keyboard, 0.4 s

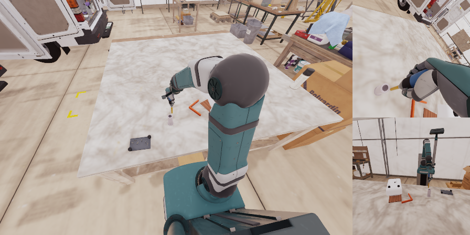R -31 557 544, 9 99 -5, -42 8 91, 28, tips 15 26 124, 23 69 125, 7 69 124. Base. Camera 801, 0 80 59, 100 0 0

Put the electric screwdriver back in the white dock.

> a11 f7 s8 q2 x15
